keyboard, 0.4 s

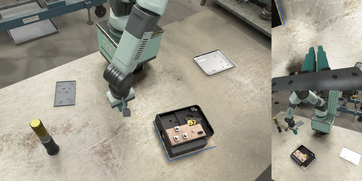R -2 706 447, 7 99 13, -88 12 -45, 10. Camera 829, 6 80 60, 100 -8 0

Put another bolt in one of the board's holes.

> a78 f6 w25 k2 e25
